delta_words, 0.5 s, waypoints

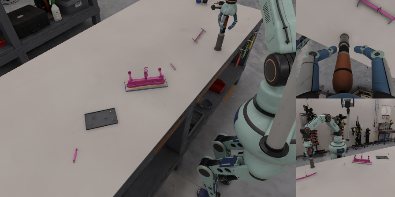R 455 681 1241, -1 100 0, 60 0 80, 50, tips 0 -33 147, 29 17 146, -29 17 147. Base. Camera 836, 0 73 69, 100 1 0

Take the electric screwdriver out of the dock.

R down 11 away 1 tipaway 0 open 1t500499499i500499500m500500499 B500500500
